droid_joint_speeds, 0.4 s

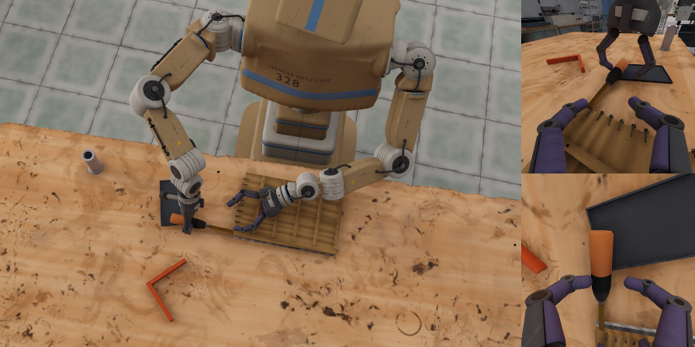R joints 107 30 -117 83 -65 7 -33, 500 -282 25, 15 2 -99, -99 5 -15, 42, tips 0 -29 130, 0 29 131. L joints 50 5 -67 80 -20 -18 137, 475 -158 47, 41 -84 -36, -90 -43 0, 60, tips 0 39 146, 0 -38 147. Torso joints 384. Base. Camera 995 -35 1742, -37 -4 -93, -16 99 2

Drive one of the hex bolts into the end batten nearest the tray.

[0.00, 0.00, 0.00, 0.00, 0.00, 0.00, 0.00, 0.70, 0.000, -0.004, 0.000, 0.000, 0.000, 0.000, 0.00, 0.00, 0.00, 0.00, 0.00, 0.00, 0.00, 0.52, 0.000, 0.000, 0.000, 0.000, 0.000, 0.000, 0.000, 0.000, 0.000, 0.000]
